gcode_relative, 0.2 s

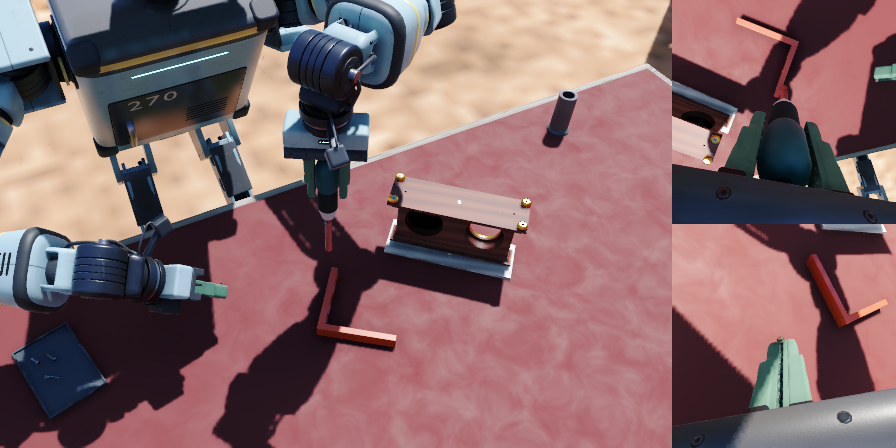R 504 -77 845, -2 74 -67, 68 50 54, 2. L 547 100 1041, 1 0 -100, -50 -87 -1, 34. Base. Camera 1166 -195 1727, -60 30 -74, 44 90 0

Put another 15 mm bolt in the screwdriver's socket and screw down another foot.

T1 G91 G1 X7.3 Y36.2 Z3.0 A6.3 B7.8 C-5.4 S0.0
T2 G91 G1 X0.6 Y-0.9 Z-10.3 A0.0 B0.0 C0.0 S0.0
